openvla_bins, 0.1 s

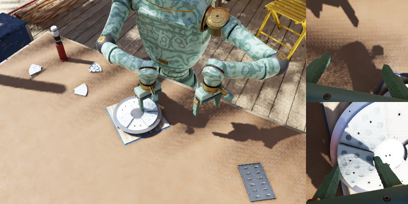R -21 11 1225, 0 66 75, -83 41 -36, 63. L 222 24 1123, 0 66 75, -87 37 -33, 96. Base. Camera 976, 0 -66 -75

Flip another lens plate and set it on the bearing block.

128 129 129 128 128 128 136 128 128 128 128 128 128 224 128 128 128
